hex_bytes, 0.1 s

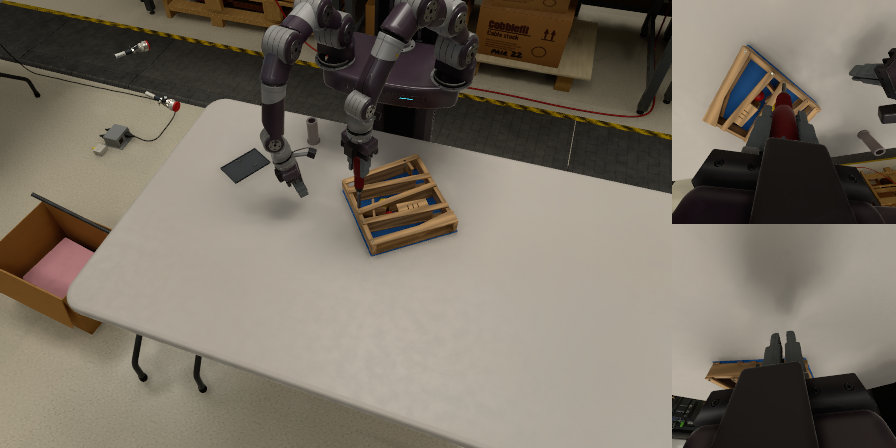R -160 1311 1175, 32 95 -8, -23 15 96, 9. L 19 1126 1089, -2 100 -1, -72 -1 69, 34. Base. Camera 1372, -3 78 62, 100 4 0

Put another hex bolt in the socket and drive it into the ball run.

8988047F976F8D9788E5E8038037C8800800800BD0800800800
